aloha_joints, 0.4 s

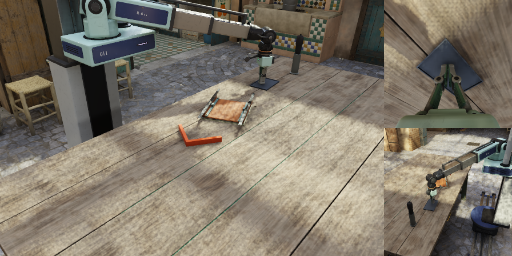R joints -52 78 156 156 -1 -78 -3, 516 590 24, 0 -1 -100, -82 58 0, 1. Torso joints 680. Base. Camera 1292 -750 610, -60 63 -50, 73 68 0
[-0.904, 1.364, 0.156, 0.156, -0.009, -1.367, -0.052, 0.02, 0.680, 0.000, 0.000, 0.000]

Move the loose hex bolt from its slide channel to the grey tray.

[-0.904, 1.364, 0.156, 0.156, -0.009, -1.367, -0.052, 0.16, 0.680, 0.000, 0.000, 0.000]
